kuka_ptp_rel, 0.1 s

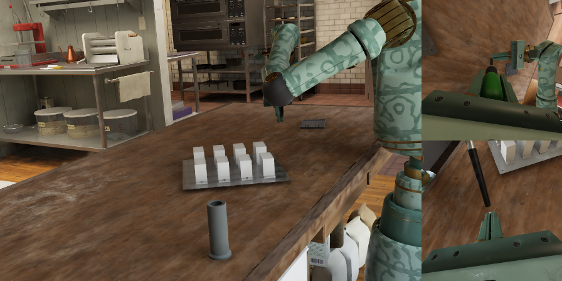R joints 70 23 -69 55 141 -103 115, 526 -101 84, -35 61 -71, 86 50 0, 2. L joints 65 26 -56 118 89 -100 -64, 470 2 229, 30 -51 -81, 8 -83 55, 34. Torso joints 304. Base. Camera -202 1546 476, 52 -82 -25, -85 -52 -7

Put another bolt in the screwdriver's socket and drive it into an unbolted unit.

R: PTP_REL {A1 -0.01, A2 0.03, A3 0.00, A4 0.06, A5 -0.01, A6 0.02, A7 0.02}
R: GRIP(0.0)
L: PTP_REL {A1 -0.53, A2 -0.15, A3 -0.22, A4 0.43, A5 -1.54, A6 0.25, A7 0.45}
L: GRIP(0.9)
